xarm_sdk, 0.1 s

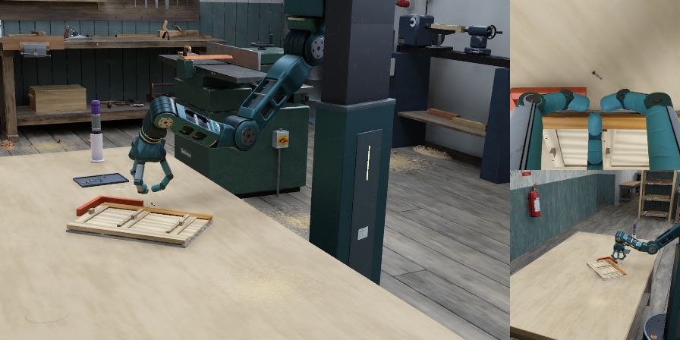R 189 500 45, 0 0 -100, -100 0 0, 18, tips 0 -17 137, 15 9 136, -15 9 136. Base. Camera -1281 1561 593, 68 -68 -26, -70 -71 3
arm.set_servo_cartesian([188.9, 500.0, 45.0, 180.0, 0.3, -90.2])
arm.set_gripper_position(101)
arm.move_thumb(0.0, -17.2, 136.7)
arm.move_index(14.8, 8.5, 135.9)
arm.move_middle(-14.8, 8.5, 136.2)
base.move(0.0, 0.0, 0.0)

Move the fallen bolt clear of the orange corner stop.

arm.set_servo_cartesian([189.5, 498.0, 41.8, 180.0, 0.3, -90.2])
arm.set_gripper_position(104)
arm.move_thumb(0.0, -17.9, 136.4)
arm.move_index(14.7, 9.2, 136.1)
arm.move_middle(-15.3, 9.0, 136.0)
